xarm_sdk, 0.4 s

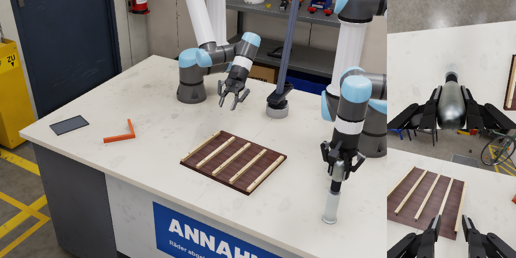R 292 -97 166, 69 1 -72, 16 -98 14, 40. L 538 417 198, 4 -1 -100, -10 -100 0, 35. Camera 1658 631 1026, -71 -46 -54, -54 84 -2
right.set_servo_cartesian([292.5, -97.0, 166.3, 169.1, -42.6, 16.6])
right.set_gripper_position(402)
left.set_servo_cartesian([538.3, 417.3, 197.5, 179.9, -2.1, -5.6])
left.set_gripper_position(347)

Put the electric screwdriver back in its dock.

right.set_servo_cartesian([292.4, -97.2, 166.4, 169.1, -42.6, 16.6])
left.set_servo_cartesian([537.6, 417.1, 198.2, 179.9, -1.9, -5.5])
left.set_gripper_position(255)
